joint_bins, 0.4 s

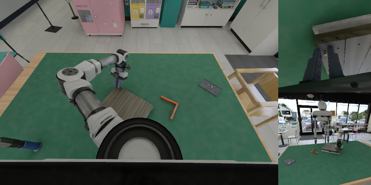R joints -51 87 110 81 89 99 0, 708 164 59, -42 23 -88, -51 -86 1, 13. Torso joints 688. Base. Camera 239 0 705, 53 0 -85, 1 -100 0

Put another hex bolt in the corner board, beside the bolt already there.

127 134 123 138 124 131 122 30 128 128 128 128
